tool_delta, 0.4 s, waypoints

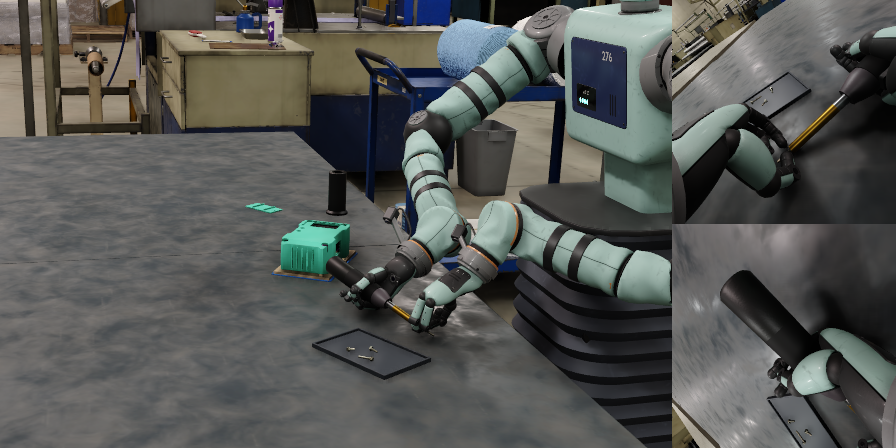R 35 525 1447, -72 -8 -69, -22 97 11, 0, tips 13 47 99, 20 42 104, 4 29 100. L 153 564 1393, -22 96 17, 71 4 70, 1, tips 14 -30 88, 15 -50 90, 5 -37 58. Base. Camera 566, 1 27 96, 100 -3 0

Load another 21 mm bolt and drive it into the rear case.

R512496501500500500500t500492504i498494498m501507504 L503500492500500500502t501503502i499499501m500500504 B500500500
